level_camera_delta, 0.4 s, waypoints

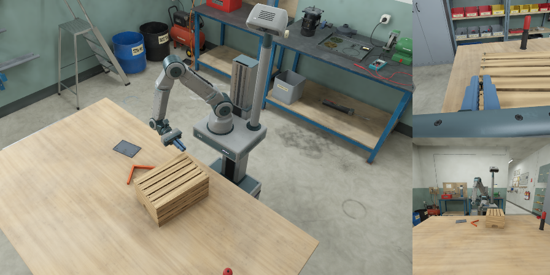R -102 1148 1142, 67 18 -72, -72 -3 -69, 6. Base. Camera 1351, 1 68 73, 100 -2 0

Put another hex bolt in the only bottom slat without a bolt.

R513520491499499498494
